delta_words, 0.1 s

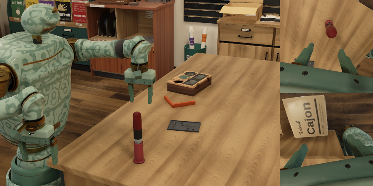R -353 676 1114, 1 100 0, -96 1 27, 100. L -16 597 1402, 0 100 0, -95 0 30, 62. Base. Camera 855, -1 38 93, 100 3 0

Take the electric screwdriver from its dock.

R right 1 away 1 tipaway 0 L right 1 away 1 tipaway 0 B500477500
